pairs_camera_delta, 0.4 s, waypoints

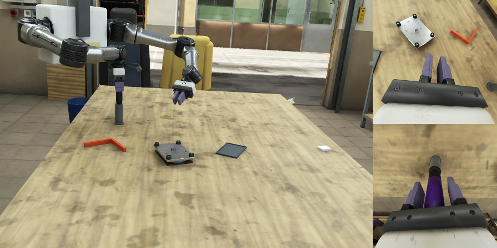R -329 -179 1940, -1 94 33, 21 33 -92, 52. L -40 -108 1790, -39 72 -58, -91 -18 38, 14. Base. Camera 633, 6 -95 -31

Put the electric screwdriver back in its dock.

R: position x=+2 y=-29 z=-9 grip=+4 | L: position x=+0 y=+0 z=+0 rotation rx=+0.0 ry=+0.1 rz=+0.0 grip=+22 | base forward=+0 left=+0 turn_left=+0.0
